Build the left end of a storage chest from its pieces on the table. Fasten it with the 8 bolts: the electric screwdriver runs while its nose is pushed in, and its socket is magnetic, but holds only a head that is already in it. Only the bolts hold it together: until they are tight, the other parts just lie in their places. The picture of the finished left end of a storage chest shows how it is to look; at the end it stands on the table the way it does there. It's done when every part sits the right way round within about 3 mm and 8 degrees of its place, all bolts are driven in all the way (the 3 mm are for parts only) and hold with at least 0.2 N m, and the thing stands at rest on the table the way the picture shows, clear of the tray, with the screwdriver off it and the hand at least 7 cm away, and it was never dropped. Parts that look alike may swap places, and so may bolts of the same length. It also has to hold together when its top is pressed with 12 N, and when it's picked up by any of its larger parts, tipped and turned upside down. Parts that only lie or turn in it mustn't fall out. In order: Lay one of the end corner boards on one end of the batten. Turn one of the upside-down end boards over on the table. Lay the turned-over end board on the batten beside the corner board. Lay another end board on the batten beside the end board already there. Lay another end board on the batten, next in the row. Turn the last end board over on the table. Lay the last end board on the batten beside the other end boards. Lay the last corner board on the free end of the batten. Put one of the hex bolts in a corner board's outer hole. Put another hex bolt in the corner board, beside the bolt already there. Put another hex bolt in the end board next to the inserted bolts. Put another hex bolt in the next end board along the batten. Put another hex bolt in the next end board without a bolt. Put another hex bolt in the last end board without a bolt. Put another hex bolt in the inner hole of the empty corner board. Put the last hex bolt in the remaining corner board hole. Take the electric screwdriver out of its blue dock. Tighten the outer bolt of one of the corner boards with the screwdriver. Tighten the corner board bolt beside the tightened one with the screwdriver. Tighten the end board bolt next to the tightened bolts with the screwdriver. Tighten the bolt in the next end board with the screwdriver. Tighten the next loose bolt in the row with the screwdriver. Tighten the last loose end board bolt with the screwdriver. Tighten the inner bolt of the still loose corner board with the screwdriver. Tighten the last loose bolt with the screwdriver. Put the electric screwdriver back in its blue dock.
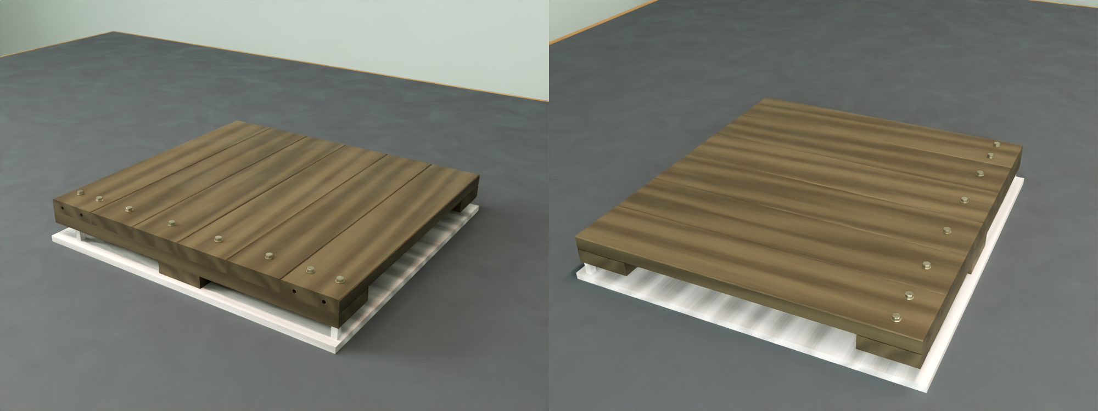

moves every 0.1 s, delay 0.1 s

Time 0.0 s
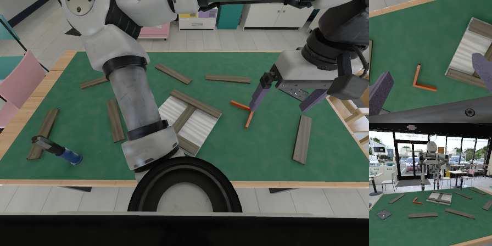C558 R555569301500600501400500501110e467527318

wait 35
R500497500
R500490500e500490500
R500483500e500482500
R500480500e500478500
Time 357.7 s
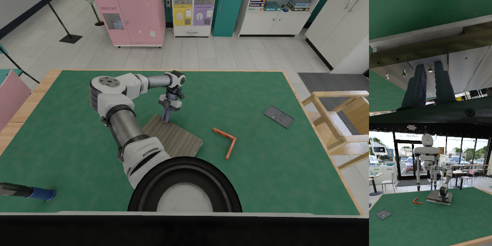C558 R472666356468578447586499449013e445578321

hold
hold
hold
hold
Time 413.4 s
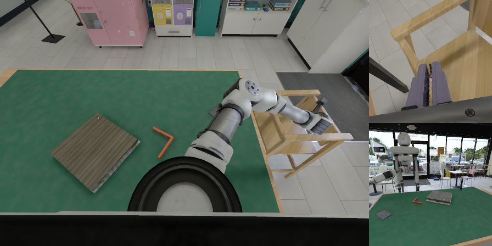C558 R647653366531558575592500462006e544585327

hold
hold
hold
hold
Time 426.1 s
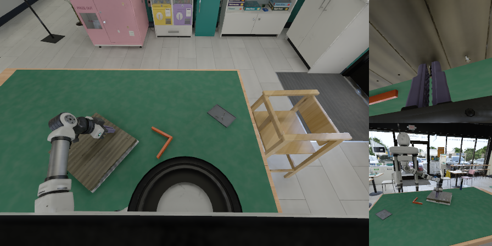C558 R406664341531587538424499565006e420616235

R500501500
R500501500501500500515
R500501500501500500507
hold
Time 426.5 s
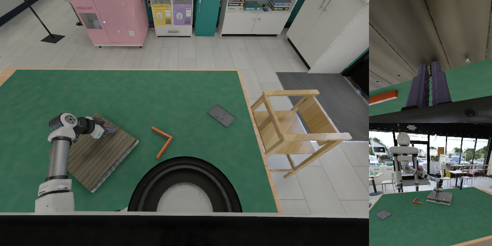C558 R406665341531587538424499565006e420616234

hold
hold
hold
hold
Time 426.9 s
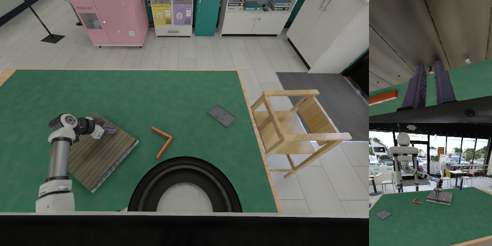C558 R406665341531587538424499565013e420616234

hold
hold
hold
hold
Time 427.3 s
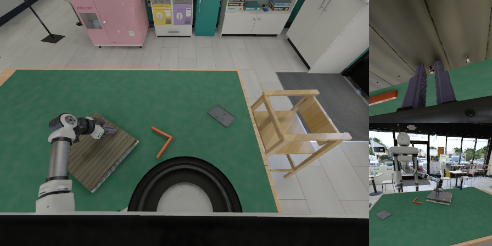C558 R406665341531587538424499565013e420616234

hold
hold
hold
hold
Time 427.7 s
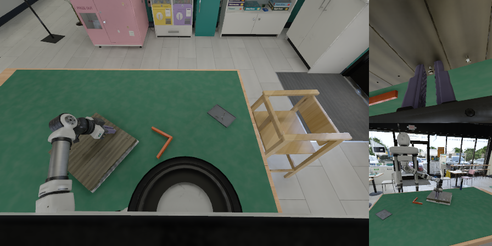C558 R406665341531587538424499565013e420616234

hold
hold
hold
hold
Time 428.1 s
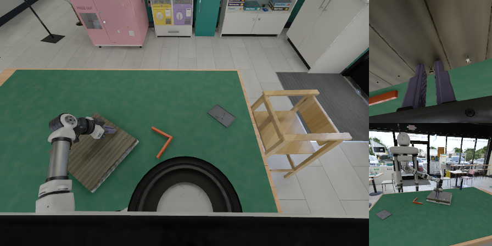C558 R406665341531587538424499565013e420616234

hold
hold
hold
hold
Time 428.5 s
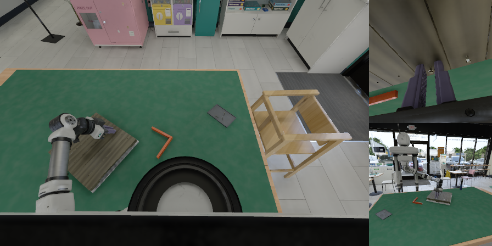C558 R406665341531587538424499565013e420616234

hold
hold
hold
hold
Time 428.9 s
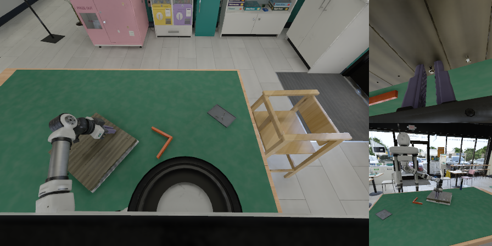C558 R406665341531587538424499565013e420616234

hold
hold
hold
hold
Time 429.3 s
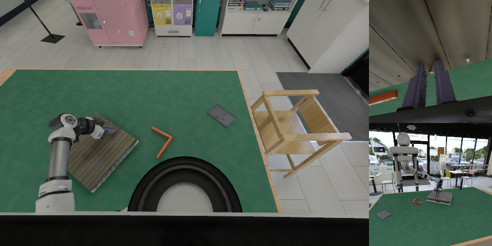C558 R406665341531587538424499565013e420616234

hold
hold
hold
hold
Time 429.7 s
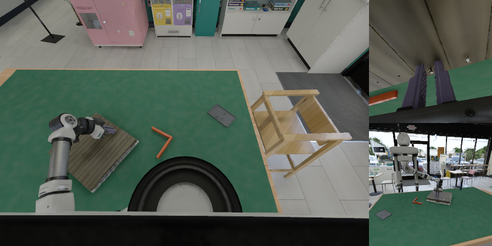C558 R406665341531587538424499565013e420616234

hold
hold
hold
hold
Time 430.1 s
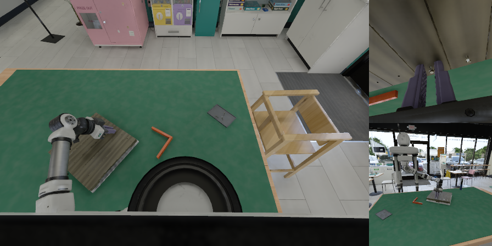C558 R406665341531587538424499565013e420616234

hold
hold
hold
hold
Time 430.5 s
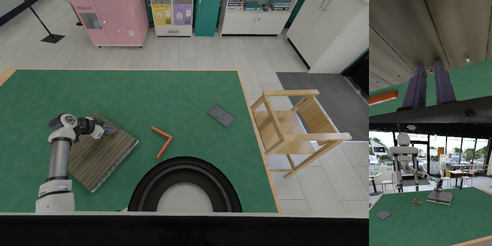C558 R406665341531587538424499565013e420616234

hold
hold
hold
hold
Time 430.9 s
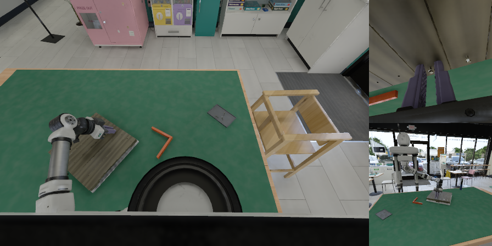C558 R406665341531587538424499565013e420616234

hold
hold
hold
hold
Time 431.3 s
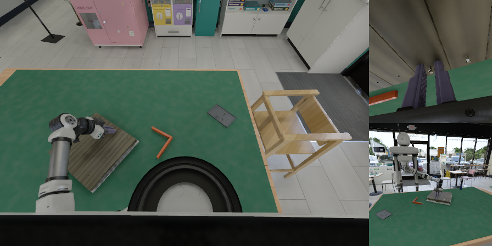C558 R406665341531587538424499565013e420616234

hold
hold
hold
hold
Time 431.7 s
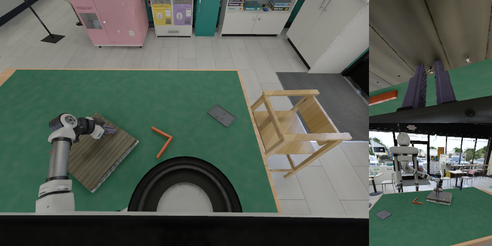C558 R406665341531587538424499565013e420616234

hold
hold
hold
hold
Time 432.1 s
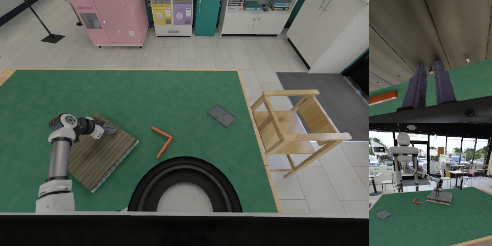C558 R406665341531587538424499565013e420616234

hold
hold
hold
hold
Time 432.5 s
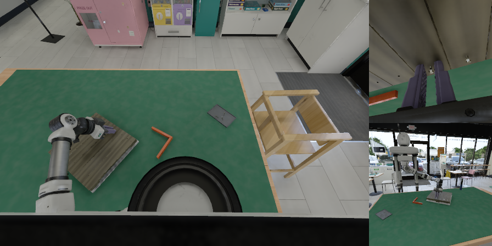C558 R406665341531587538424499565013e420616234

hold
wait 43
R500497500
R500491500
R504485501499504500500
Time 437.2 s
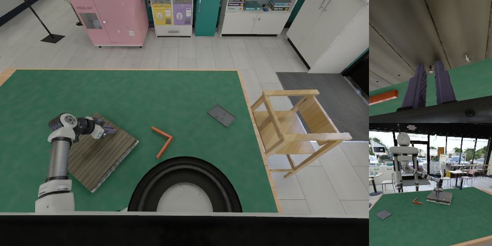C558 R406664341531587538424499565013e420616234

R510481502498510501500
R517484503496518503500
R525492504496526505500
R530499505496532506500
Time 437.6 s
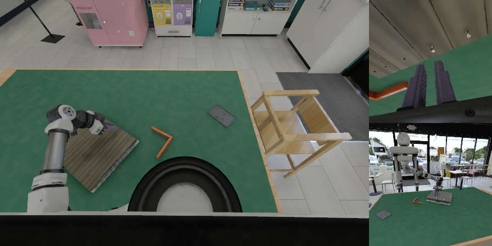C558 R411657342535589529437499577013e417611237

R532501506496534507500
R531500506497534507500e495489529
R532500506498533507500
R532500505499533507500
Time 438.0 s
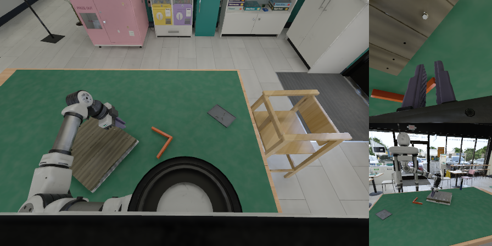C558 R424658344535593508479499598013e414606248

R532500505500533508500
R532500505501533508500
R532500505501534507500
R532500505502534507500
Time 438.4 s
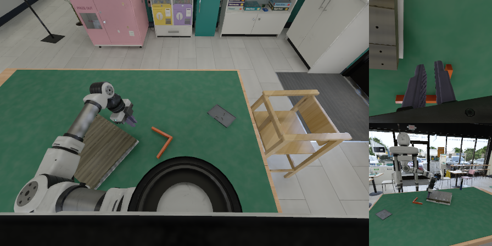C558 R437658346525597494526499597013e413602258

R532500506503533507500e502495521
R531499506505533506500
R531500506505533506500
R531500506506533505500
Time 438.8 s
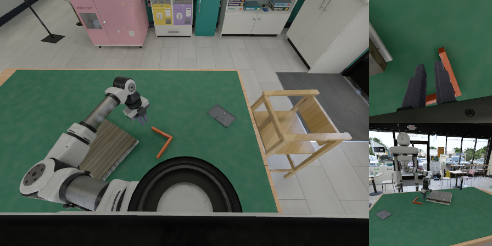C558 R450658349511599491568499574013e414599267

R533500505506533504500
R532499505507533503500
R532499506507533503500
R532500506507533502500
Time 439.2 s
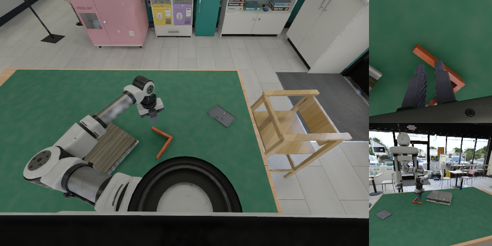C558 R463657351502600497594499535013e415596274

R532500506508533501500e504500511
R532500505508533500500
R532500505508533499500
R532500506507533498500
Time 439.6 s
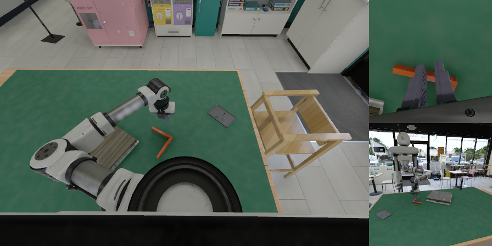C558 R476658353501600507599500488013e417595279

R532500506507533497500
R532500505507534497500
R531500505507534496500
R531500505506533495500e504507507
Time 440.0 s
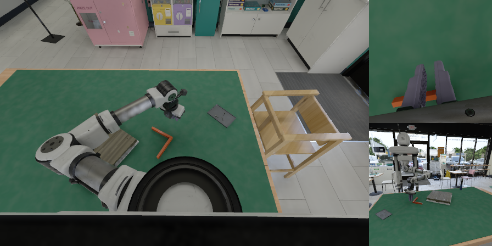C558 R490658355510599514583500444013e418595283

R532501505505533494500
R533501506505533493500
R532500506504533493500
R532500506503533493500
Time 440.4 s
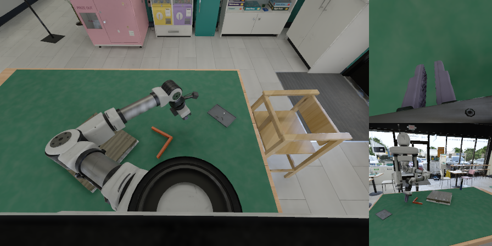C558 R503657357525596513549500413013e420596287

R532500506502534492500
R532500506502534492500
R531500506501534492500
R531500505500533492500e523511527
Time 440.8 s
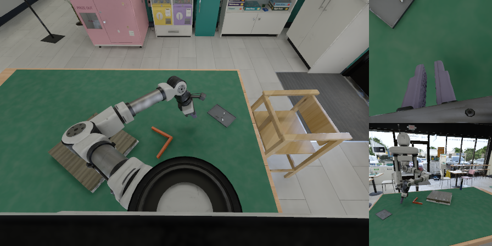C558 R516657359538592501503500400013e426599296

R532499505499533492500
R532499505498534492500
R532499505497534493500
R531500506496533493500
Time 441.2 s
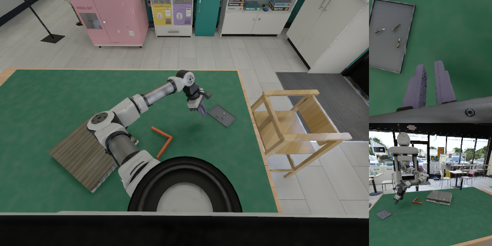C558 R528657361544587479457500410013e436602308

R531500506496533494500
R532501505495533495500
R532501505495534495500
R532501505494533496500
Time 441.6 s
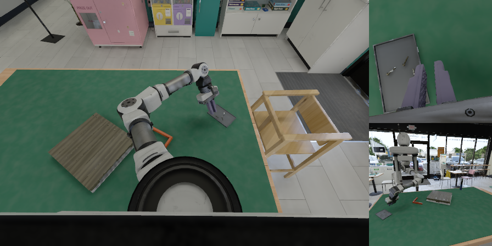C558 R541657363535582454421500439013e455602323

R531500506494532497500
R527505505494528498500
R520514503496521498500
R511523501498513499500
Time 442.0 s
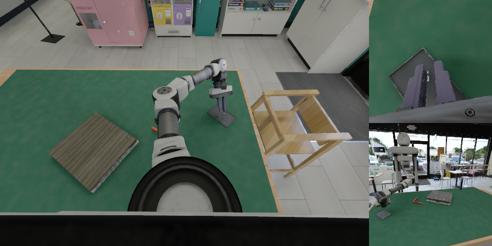C558 R553658366515576436403500477013e483600335

R505527501
R501526501
R500521500500500501500
R500513500
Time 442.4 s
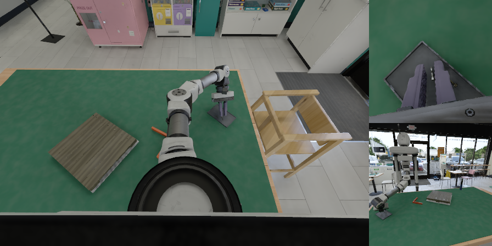C558 R555668366510575434401501485013e495603335

R500506500
hold
hold
hold
hold
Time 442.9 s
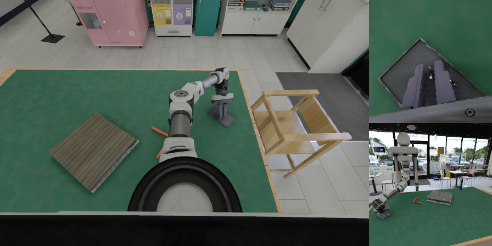C558 R555671366510575434401500485013e497605335

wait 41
R501502500500501500500
R502503501
R502504500500501500500
R501505500
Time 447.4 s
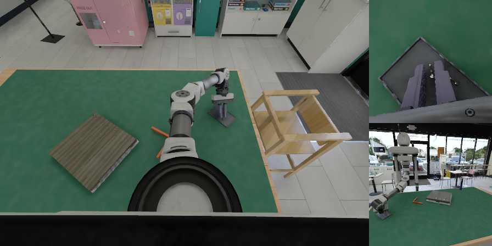C558 R555671366509575434401500486013e498605335

R500505500
R500504501
R500503500
R500502500
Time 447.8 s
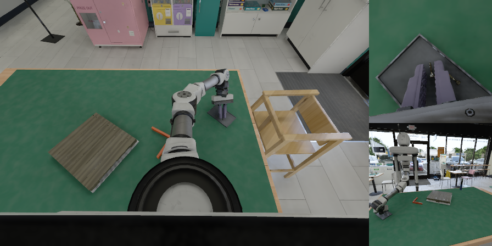C558 R555673366509575434401500486013e499605334

R500502500
R500502500
R500502500
R500502500
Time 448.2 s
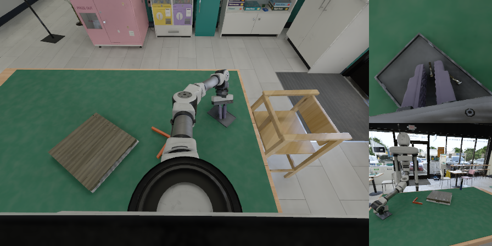C558 R555674366509575434401500486013e500606334

R500502500
R500500500
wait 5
R500500500500500500487
hold
hold
hold
hold
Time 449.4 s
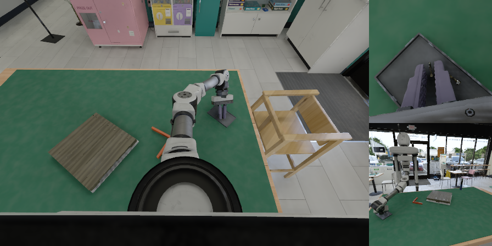C558 R555674366509575434401500486013e500606334

hold
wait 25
R500498500
R500493500
R500484500
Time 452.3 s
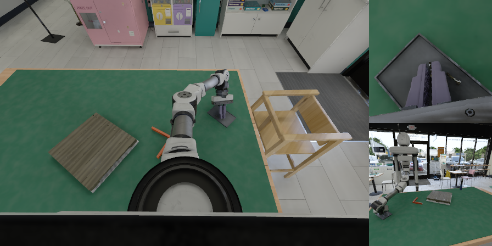C558 R555674366509575434401500486006e500606334

R500471500
R495463500502498500500
R482462496505492501500
R467470493509485502500
